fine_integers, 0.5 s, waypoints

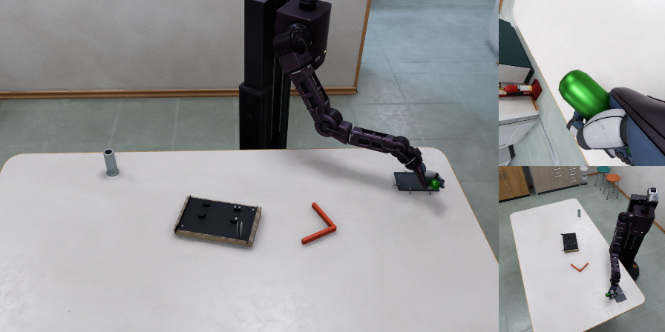R 707 -158 86, 92 38 -7, 17 -58 -80, 0, tips 30 54 86, 17 31 58, 5 30 58, -7 26 53, -18 25 52. Base. Camera 819 -1646 1328, -39 64 -66, 85 53 1
70650,-15760,8626,-17753,4862,-13519,0,2954,5379,8623,1659,3072,5757,453,2955,5771,-731,2569,5253,-1802,2548,5174,0,0,0

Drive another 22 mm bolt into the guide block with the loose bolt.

70776,-16045,9533,-17781,4866,-13514,0,2874,5523,8464,1668,3868,4551,419,4037,5040,-871,3672,4772,-1779,3304,3843,-2,-1,-3
